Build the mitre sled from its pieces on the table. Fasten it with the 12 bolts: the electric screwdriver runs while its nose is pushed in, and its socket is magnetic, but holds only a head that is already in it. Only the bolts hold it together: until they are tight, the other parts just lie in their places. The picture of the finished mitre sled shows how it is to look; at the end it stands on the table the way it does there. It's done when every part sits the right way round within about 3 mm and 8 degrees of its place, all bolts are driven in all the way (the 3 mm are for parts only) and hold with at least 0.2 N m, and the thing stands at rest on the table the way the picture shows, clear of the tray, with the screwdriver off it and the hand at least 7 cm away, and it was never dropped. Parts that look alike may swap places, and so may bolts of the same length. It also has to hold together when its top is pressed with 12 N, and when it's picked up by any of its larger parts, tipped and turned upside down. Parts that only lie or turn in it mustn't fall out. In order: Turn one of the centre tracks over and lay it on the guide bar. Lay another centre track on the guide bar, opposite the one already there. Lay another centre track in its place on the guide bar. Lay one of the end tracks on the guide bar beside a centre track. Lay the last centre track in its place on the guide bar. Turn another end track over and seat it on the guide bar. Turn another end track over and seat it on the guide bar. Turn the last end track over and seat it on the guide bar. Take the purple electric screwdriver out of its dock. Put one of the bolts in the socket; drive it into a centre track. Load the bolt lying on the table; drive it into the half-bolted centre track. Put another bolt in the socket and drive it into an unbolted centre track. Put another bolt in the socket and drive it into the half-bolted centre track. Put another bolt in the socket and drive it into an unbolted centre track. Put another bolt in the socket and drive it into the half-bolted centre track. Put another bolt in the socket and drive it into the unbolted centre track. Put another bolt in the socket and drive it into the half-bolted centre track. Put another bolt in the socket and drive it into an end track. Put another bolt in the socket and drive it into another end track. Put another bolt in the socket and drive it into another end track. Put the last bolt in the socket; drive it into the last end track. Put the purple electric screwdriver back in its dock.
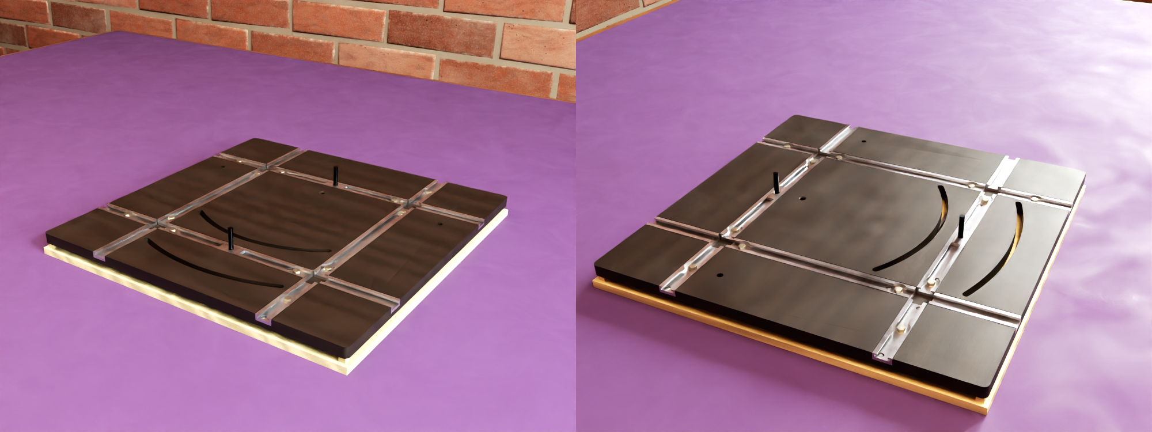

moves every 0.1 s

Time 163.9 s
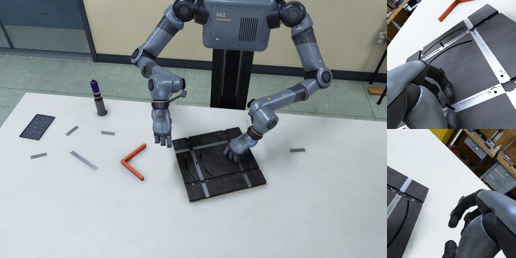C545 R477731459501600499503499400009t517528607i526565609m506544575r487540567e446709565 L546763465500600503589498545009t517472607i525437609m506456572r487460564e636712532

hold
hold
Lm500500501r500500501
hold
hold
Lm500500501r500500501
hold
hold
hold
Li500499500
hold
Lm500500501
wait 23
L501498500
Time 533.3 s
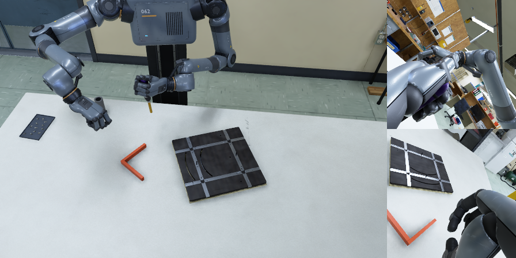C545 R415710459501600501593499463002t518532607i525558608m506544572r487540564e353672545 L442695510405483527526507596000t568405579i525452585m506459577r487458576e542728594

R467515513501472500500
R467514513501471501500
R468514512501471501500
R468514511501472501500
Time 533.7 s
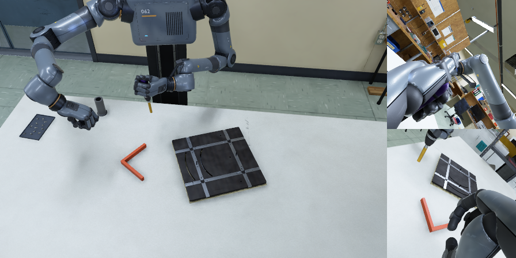C545 R401717465501600501600499505002t518533608i525560609m506544575r487540567e353673545 L442695510405483527526507596000t568405579i525452585m506459577r487458576e542728594

R467514512501473501500
R465515513501476501500
R463517515501479501500
R462517516501483501500
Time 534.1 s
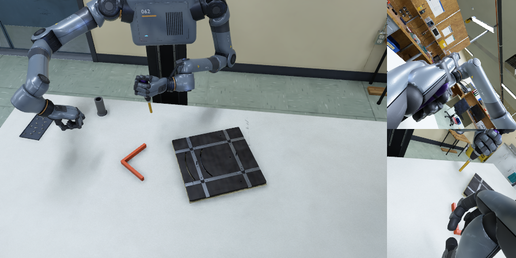C545 R383724472501600501590499543002t518533608i525560609m506544575r487540567e354675545 L442695510405483527526507596000t568405579i525452585m506459577r487458576e542728594

R460517515500487501500
R459518514500491501500
R458519515501493501500e496497507
R457519516501493501500
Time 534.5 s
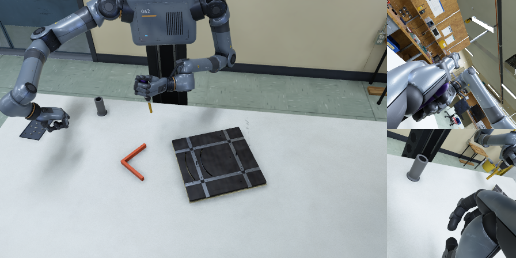C545 R367731477500600501584499554002t518533608i525560609m506544575r487540567e352674547 L442695510405483527526507596000t568405579i525452585m506459577r487458576e542728594

R457519516500493501500
R456519516500494501500
R457518515500494501500
R460519515500494501500
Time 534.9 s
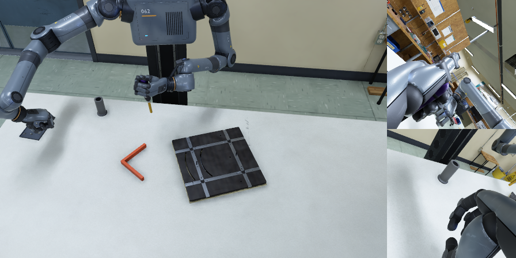C545 R348740484500600501578500562002t518533608i525560609m506544575r487540567e352675548 L442695510405483527526507596000t568405579i525452585m506459577r487458576e542728594

R463519515500494501500
R469517513500495501500
R476515510500496501500
R484513507500497501500
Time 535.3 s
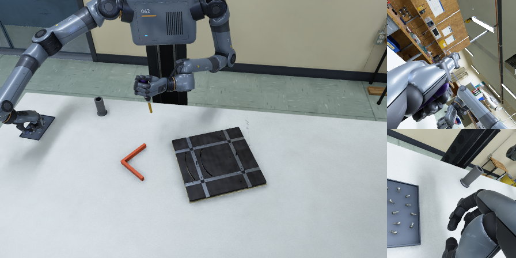C545 R334747490500600501573500568002t518533608i525560609m506544575r487540567e354677547 L442695510405483527526507596000t568405579i525452585m506459577r487458576e542728594

R491510504
R496506502
R499503500500500500500
R500501500
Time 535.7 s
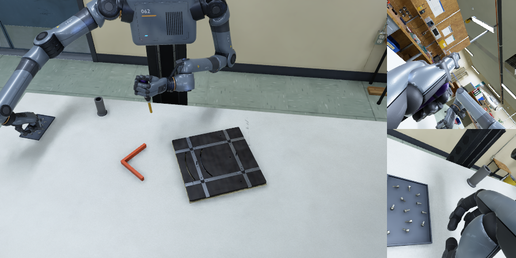C545 R331751491500600501572500569002t518533608i525560609m506544575r487540567e355679545 L442695510405483527526507596000t568405579i525452585m506459577r487458576e542728594

hold
hold
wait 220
R500499500
R500497500
